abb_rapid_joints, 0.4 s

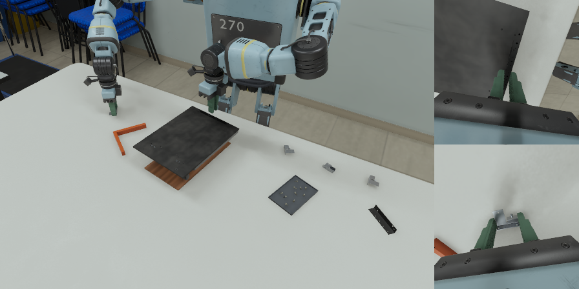R joints 44 82 -71 103 -109 53 88, 300 -499 12, 0 0 -100, -89 -46 0, 42. L joints 96 5 -105 107 -101 77 -3, 309 -46 142, -1 -1 -100, -95 30 1, 11. Torso joints 492. Base. Camera 1220 262 826, -71 -22 -67, -32 95 3
T_ROB_R: MoveAbsJ [44.2,81.9,-71.3,102.5,-108.9,52.6,88.3], vmax, fine, tool0;
T_ROB_R: g_MoveTo 42.0;
T_ROB_L: MoveAbsJ [96.4,5.0,-105.0,107.0,-101.5,76.9,-3.5], vmax, fine, tool0;
T_ROB_L: g_MoveTo 11.5;
Set_torso [491.6];
Set_base [0.0,0.0,0.0];

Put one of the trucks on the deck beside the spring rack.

T_ROB_R: g_MoveTo 31.8;
T_ROB_L: MoveAbsJ [99.3,5.4,-101.7,108.9,-97.7,79.6,-3.2], vmax, fine, tool0;
